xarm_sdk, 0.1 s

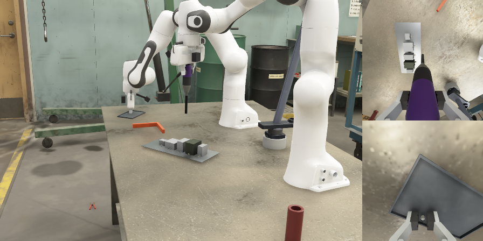R 553 -669 778, 3 -2 -100, 11 99 -2, 12. L 376 -90 1085, 1 0 -100, -75 -66 0, 37. Camera 793 1525 1346, -23 -93 -27, -97 23 1
right.set_servo_cartesian([553.5, -668.5, 778.0, -179.1, 1.6, 173.8])
right.set_gripper_position(128)
left.set_servo_cartesian([376.5, -90.2, 1085.0, -179.8, -0.2, -48.8])
left.set_gripper_position(391)

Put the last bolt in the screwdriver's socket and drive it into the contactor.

right.set_servo_cartesian([553.4, -668.6, 776.9, -179.2, 1.1, 173.8])
right.set_gripper_position(74)
left.set_servo_cartesian([380.5, -129.6, 1101.1, -179.8, -0.5, -48.8])
left.set_gripper_position(0)
